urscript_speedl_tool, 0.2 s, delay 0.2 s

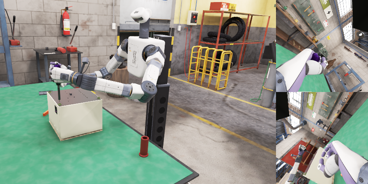R -489 460 1529, 60 -20 -78, -80 -3 -60, 0, tips 18 36 107, 18 58 108, 6 43 74, -10 40 66, -21 39 60. L -418 265 1110, -60 -11 79, 78 11 61, 0, tips 35 -64 103, 20 -37 69, 6 -36 68, -9 -32 64, -22 -30 62. Base. Camera 655, 2 32 95, 100 -5 0

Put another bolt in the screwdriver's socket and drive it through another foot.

speedl(in_tool([0.000, 0.000, 0.000, 0.00, 0.00, 0.00]), a=5) # right
rq_move(255) # right
set_thumb([0.000, 0.000, 0.000]) # right
set_index([0.000, 0.000, 0.000]) # right
set_middle([0.000, 0.000, 0.000]) # right
set_ring([0.000, 0.000, 0.000]) # right
set_little([0.000, 0.000, 0.000]) # right
speedl(in_tool([-0.028, 0.006, 0.010, -0.01, -0.10, 0.03]), a=5) # left
rq_move(255) # left
set_thumb([0.000, 0.000, 0.000]) # left
set_index([0.000, 0.000, 0.000]) # left
set_middle([0.000, -0.005, 0.000]) # left
set_ring([0.000, 0.000, 0.000]) # left
set_little([0.000, 0.000, 0.000]) # left
set_base([0.000, 0.000, 0.00])
